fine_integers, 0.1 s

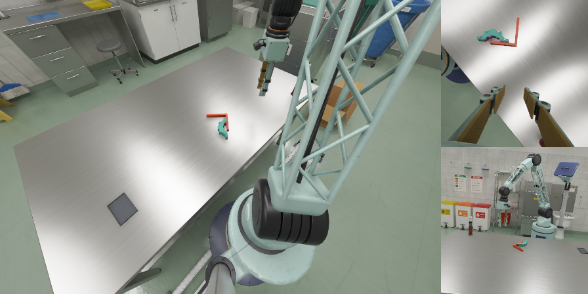R 536 -369 191, 1 1 -100, 86 -50 0, 56. Base. Head -30 56. Camera 41 174 666, 48 -28 -83, -50 -86 0
53645,-36939,19094,-27185,-15644,-237,5594,0,0,0,-5268,9777

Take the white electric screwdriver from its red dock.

53976,-41924,20801,-27395,-15495,-19,5589,-1,-8,0,-5262,9776
